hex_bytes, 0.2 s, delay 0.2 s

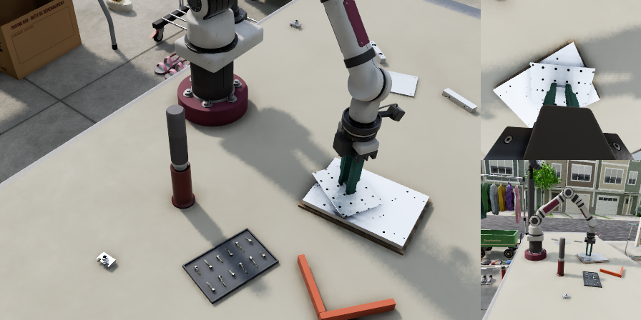R 220 776 750, -1 100 1, -38 -1 92, 17. Camera 821, 1 69 72, 100 -1 0

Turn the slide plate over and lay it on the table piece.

7BF7CA8078107F0567FFF
